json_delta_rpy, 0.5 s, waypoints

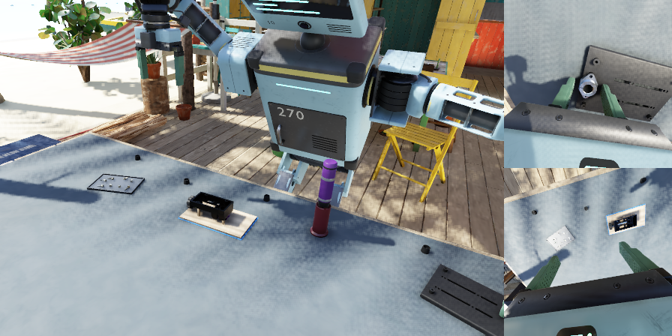R 442 -298 358, 0 0 -100, 0 100 0, 110. L 473 602 24, 0 0 -100, -26 -96 0, 48. Base. Camera 1109 324 566, -78 -40 -47, -47 88 4

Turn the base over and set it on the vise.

{"left": {"position": {"x": -0.2, "y": 0.6, "z": 0.5}, "rotation": {"roll": -0.2, "pitch": 0.0, "yaw": -0.5}, "grip": 0.00}}
